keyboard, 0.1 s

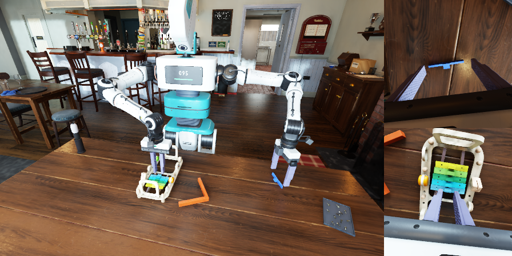R -154 572 694, 0 100 1, -98 0 20, 27. L 431 597 695, 0 100 0, 7 0 -100, 114. Base. Camera 644, 0 45 89, 100 -1 0

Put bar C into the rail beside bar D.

L> a1 f7 w2
